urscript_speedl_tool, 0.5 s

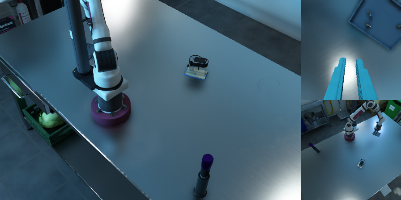R -236 1038 1339, 15 99 -7, -10 9 99, 18. Camera 1102, 1 73 69, 100 -1 0

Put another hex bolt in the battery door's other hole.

speedl(in_tool([0.119, 0.039, 0.042, -0.10, 0.25, 0.59]), a=5)
rq_move(197)
